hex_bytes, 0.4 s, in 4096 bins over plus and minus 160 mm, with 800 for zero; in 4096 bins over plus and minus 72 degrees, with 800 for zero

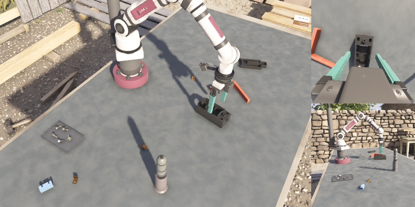R 248 799 744, 0 100 0, -69 -1 -73, 80. Camera 880, 0 73 68, 100 0 0

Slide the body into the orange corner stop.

8007FF84D800800800000
